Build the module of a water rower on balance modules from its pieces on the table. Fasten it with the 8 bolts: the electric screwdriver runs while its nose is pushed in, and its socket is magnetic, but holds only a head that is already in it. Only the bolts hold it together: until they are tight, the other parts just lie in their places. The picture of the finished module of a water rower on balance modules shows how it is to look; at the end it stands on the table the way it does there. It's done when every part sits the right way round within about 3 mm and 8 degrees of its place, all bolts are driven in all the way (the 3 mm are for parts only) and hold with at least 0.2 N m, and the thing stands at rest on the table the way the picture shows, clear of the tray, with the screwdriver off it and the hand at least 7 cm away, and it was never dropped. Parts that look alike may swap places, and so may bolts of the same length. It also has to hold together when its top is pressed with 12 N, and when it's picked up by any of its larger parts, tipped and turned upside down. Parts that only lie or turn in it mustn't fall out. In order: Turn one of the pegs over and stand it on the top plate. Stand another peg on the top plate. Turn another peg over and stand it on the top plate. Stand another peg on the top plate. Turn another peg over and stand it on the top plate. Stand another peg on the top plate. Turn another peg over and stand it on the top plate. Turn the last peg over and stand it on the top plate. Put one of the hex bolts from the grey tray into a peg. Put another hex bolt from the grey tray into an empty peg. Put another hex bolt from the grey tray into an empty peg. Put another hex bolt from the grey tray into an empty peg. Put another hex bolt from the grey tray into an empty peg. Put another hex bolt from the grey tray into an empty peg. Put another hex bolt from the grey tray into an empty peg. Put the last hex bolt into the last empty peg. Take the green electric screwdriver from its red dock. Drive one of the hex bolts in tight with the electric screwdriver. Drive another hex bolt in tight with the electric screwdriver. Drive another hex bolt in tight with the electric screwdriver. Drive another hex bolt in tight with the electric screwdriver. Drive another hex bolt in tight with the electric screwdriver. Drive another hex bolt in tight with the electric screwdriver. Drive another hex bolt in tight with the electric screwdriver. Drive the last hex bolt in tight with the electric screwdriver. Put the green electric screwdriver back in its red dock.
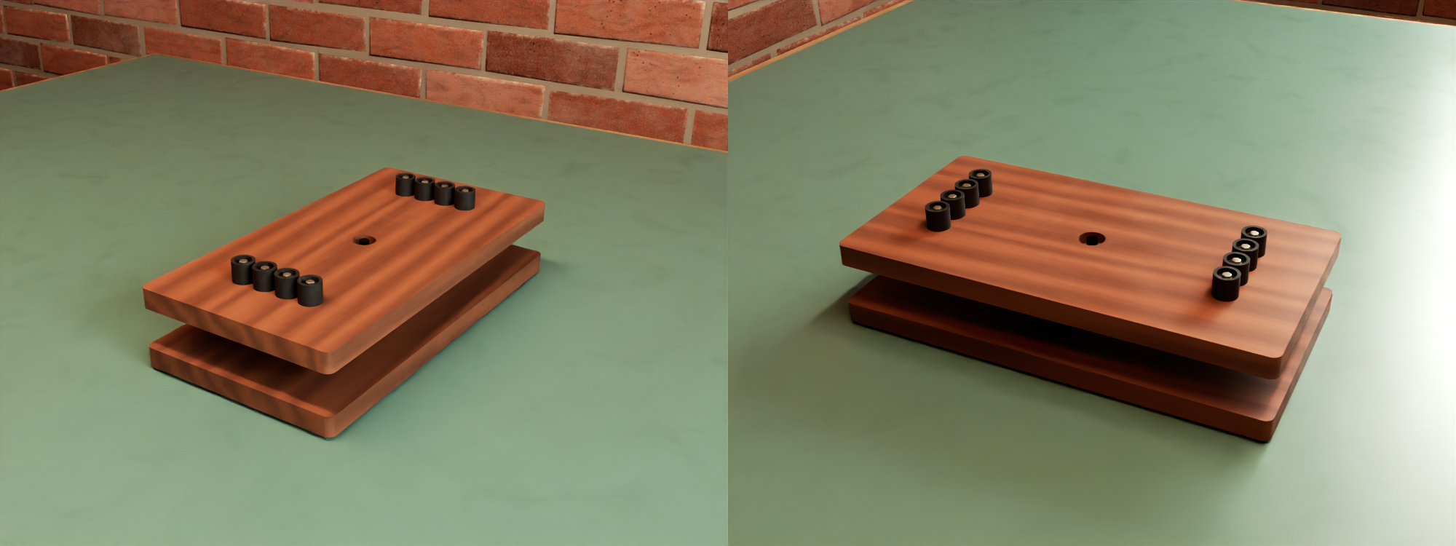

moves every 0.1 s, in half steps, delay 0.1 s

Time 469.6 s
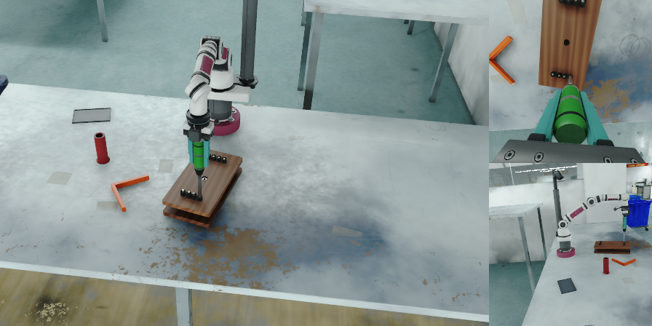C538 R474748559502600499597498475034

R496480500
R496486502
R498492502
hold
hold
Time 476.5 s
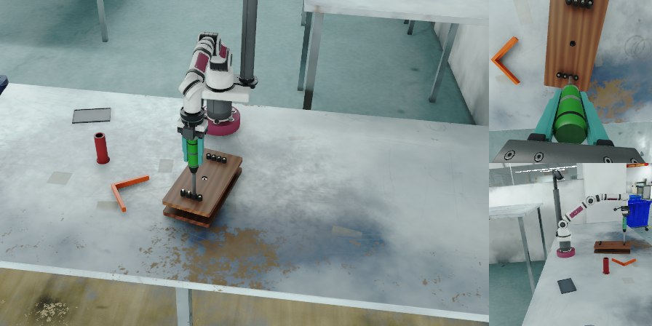C538 R469748561502600499597498476034

R500508500
hold
hold
hold
hold
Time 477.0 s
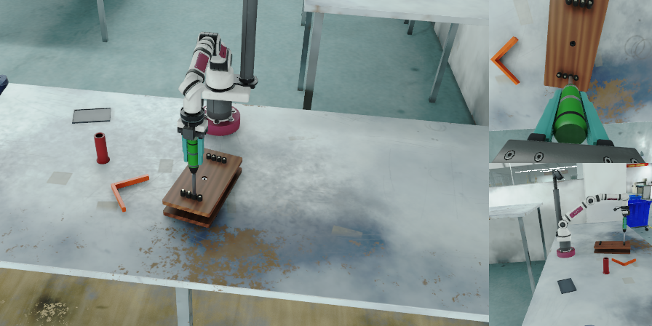C538 R469748561502600499597498476034

hold
hold
hold
hold
hold
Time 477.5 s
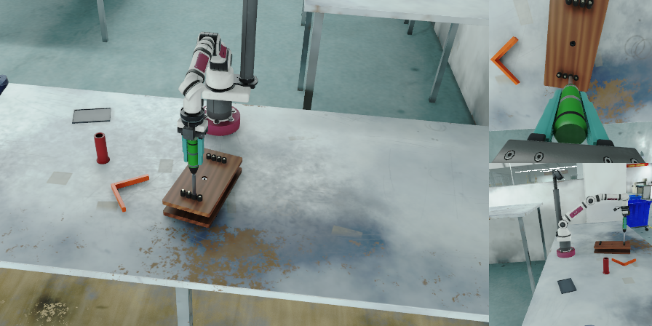C538 R469748561502600499597498476034

R498508500
hold
hold
R500508500
hold
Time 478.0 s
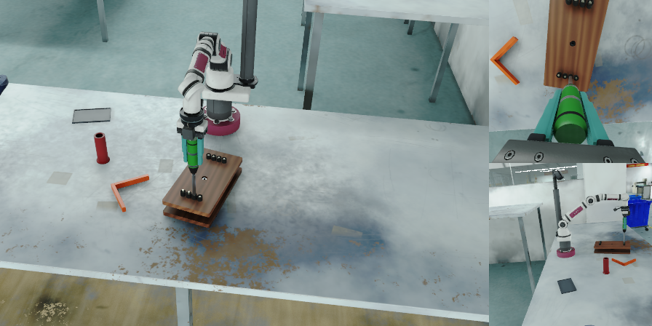C538 R469749561503600499597497476034

hold
hold
R500508498
hold
R500508500
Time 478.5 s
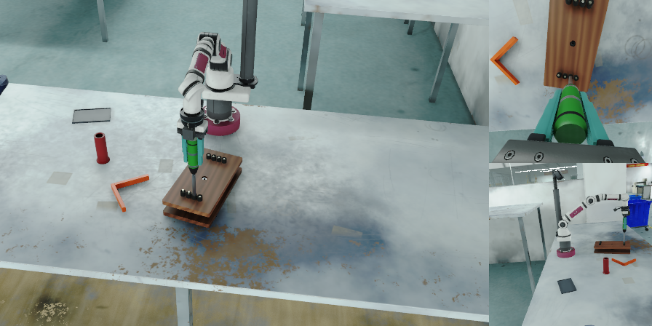C538 R469749561502600499597498475034

hold
hold
hold
R500508500
hold
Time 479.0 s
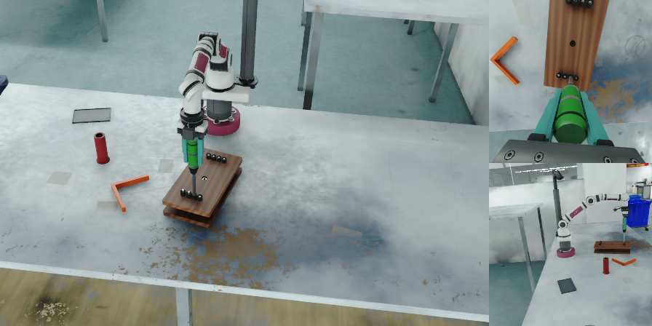C538 R469749561502600499597498476034

R500508500
hold
hold
R500508500
hold
